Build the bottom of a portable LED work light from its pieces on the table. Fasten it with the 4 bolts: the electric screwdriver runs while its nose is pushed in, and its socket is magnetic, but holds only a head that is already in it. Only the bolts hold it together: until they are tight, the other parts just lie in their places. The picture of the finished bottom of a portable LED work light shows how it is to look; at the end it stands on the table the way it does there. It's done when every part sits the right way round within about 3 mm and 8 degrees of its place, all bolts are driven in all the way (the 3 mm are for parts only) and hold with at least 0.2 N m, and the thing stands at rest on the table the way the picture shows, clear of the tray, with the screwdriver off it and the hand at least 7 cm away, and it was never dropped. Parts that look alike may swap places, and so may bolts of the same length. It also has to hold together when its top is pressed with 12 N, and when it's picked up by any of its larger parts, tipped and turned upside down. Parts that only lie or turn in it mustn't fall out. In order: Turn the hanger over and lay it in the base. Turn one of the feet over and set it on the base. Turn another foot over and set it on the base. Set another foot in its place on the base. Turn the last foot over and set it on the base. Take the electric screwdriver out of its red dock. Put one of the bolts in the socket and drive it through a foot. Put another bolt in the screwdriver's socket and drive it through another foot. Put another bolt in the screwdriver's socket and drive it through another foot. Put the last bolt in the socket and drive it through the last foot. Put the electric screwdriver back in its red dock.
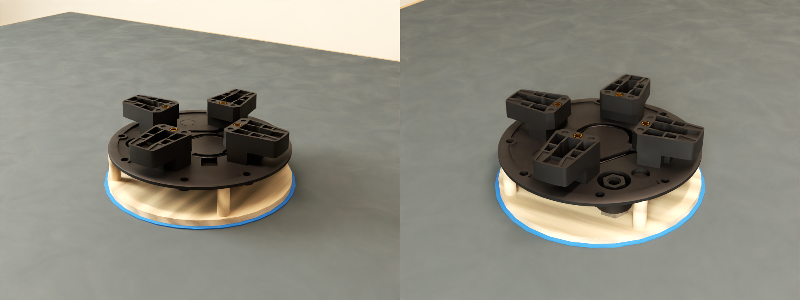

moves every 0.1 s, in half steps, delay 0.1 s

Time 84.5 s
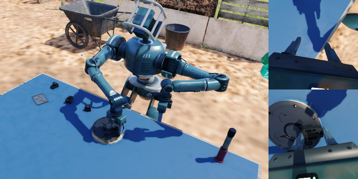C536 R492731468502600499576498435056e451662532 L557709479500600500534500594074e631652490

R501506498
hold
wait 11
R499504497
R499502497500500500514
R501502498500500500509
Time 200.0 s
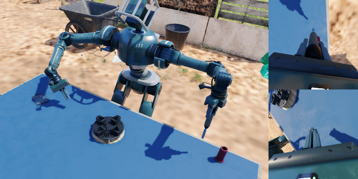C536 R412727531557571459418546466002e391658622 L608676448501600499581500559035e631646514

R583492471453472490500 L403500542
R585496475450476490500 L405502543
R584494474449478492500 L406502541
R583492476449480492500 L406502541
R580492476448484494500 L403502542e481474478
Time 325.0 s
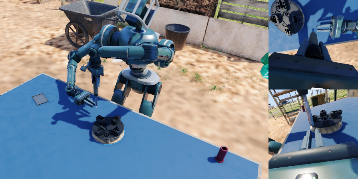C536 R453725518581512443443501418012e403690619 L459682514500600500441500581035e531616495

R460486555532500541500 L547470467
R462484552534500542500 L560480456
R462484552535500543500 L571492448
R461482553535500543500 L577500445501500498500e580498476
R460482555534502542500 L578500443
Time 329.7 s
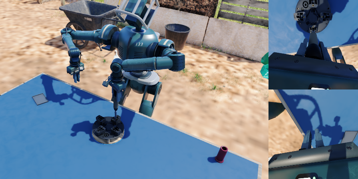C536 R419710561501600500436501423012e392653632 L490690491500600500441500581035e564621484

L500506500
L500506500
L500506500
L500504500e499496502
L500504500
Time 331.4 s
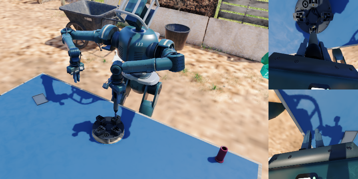C536 R419710561501600500436501423012e392653632 L490693491500600500441500581035e563622484

hold
L501508498
hold
L500508500
L500508500
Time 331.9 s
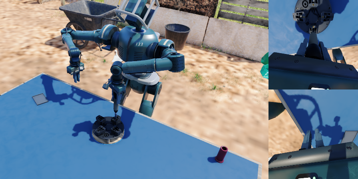C536 R419710561501600500436501423012e392653632 L490694491500600500441500581035e563622484

hold
hold
L501508498
L500510500
hold
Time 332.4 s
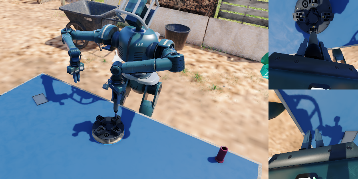C536 R419710561501600500436501423012e392653632 L490694491500600500441500581035e563623484

hold
hold
hold
hold
L501508498
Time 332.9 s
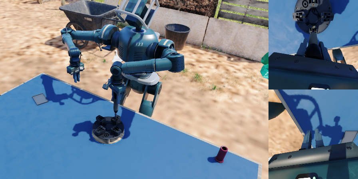C536 R419710561501600500436501423012e392653632 L490694491500600500441500581035e563623484

hold
hold
L500508500
L500510500
hold
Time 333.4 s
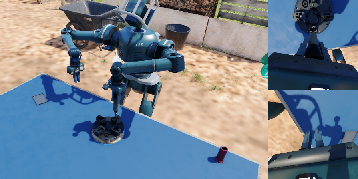C536 R419710561501600500436501423012e392653632 L490695491500600500441500581035e563623484

hold
hold
hold
hold
hold
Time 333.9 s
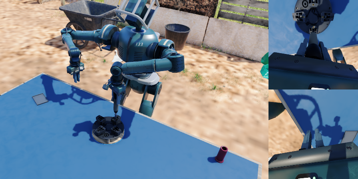C536 R419710561501600500436501423012e392653632 L490695491500600500441500581035e563623484

hold
L500510500
hold
hold
hold
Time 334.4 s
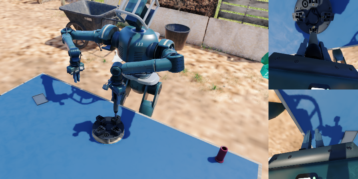C536 R419710561501600500436501423012e392653632 L490695491500600500441500581035e563623483

hold
hold
hold
L501508498
hold
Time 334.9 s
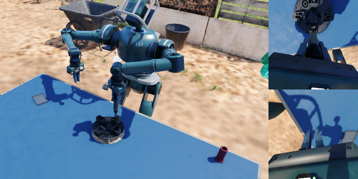C536 R419710561501600500436501423012e392653632 L490695491500600500441500581035e563623483

L501510498
hold
L500508500
hold
hold
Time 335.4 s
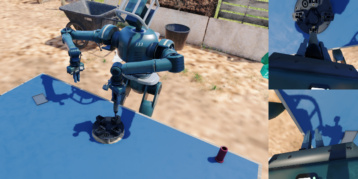C536 R419710561501600500436501423012e392653632 L490695491500600500441500581035e563623483

hold
hold
hold
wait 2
Le516656472
hold
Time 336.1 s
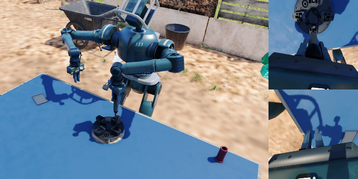C536 R419710561501600500436501423012e392653632 L490695491500600500441500581035e563623483

L504508493
L503510495
L500506500
L500508500
hold
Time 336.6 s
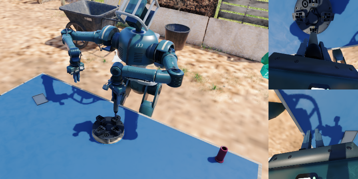C536 R419710561501600500436501423012e392655632 L490695491500600500441500581035e564642480

hold
hold
L501510498
hold
hold
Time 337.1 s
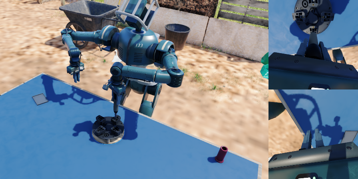C536 R419710561501600500436501423012e392655632 L490695491500600500441500581035e564642480

hold
hold
hold
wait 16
L501504498
L500492500
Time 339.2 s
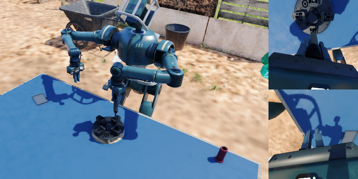C536 R419710561501600500436501423012e392655632 L490695491500600500441500581035e564642480

L501480498
L501468498
L503442499
L508422498
L527424490
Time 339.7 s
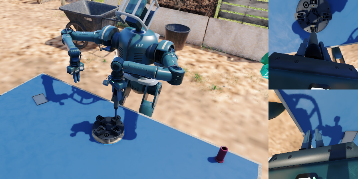C536 R419710561501600500436501423012e392655632 L491686491500600500441500581035e565639480

L560454474
L585482463
L595494462
L597496467
L596496469
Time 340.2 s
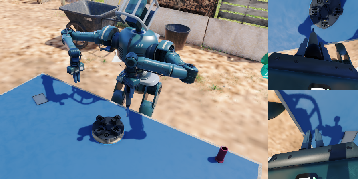C536 R419710561501600500436501423012e392655632 L510677483500600500441500581035e582636482

L598496466
L599496464e585508537
L597496463
L594496464
L594496464
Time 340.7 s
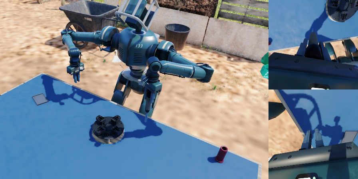C536 R419710561501600500436501423012e392656632 L537676473500600500441500581035e606640491

L597496463
L597494463
L597492463
L594492464e542504540
L593492465
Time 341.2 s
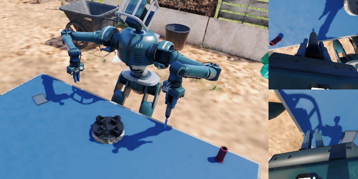C536 R419710561501600500436501423012e392655632 L564675463500600500441500581035e621644503

L595494466
L595496466
L593494465
L593492461
L593492461
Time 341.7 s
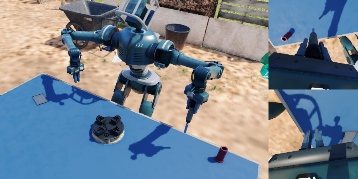C536 R419710561501600500436501423012e392654632 L590674453500600500441500581035e629645511

L594494464
L595494466
L593494465
L591494464
L590494463
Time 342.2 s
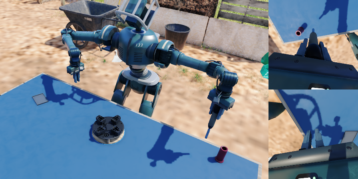C536 R419710561501600500436501423012e392654632 L617673443500600500441500581035e630645512

L589494465
L583500467
L566516473
L537538484
L513556493498500499500
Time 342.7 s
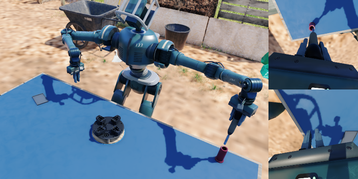C536 R419710561501600500436501423012e392654632 L639676435500600500441500581035e624643506

L501562498
L498562499
L496562500
L496556500
L498548499
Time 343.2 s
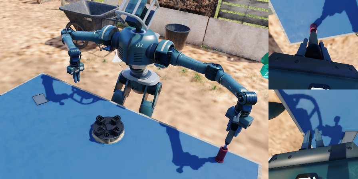C536 R419710561501600500436501423012e392654632 L639694435500600499441500581035e627647509

L498534499
L500514500
L500500500
hold
hold
hold
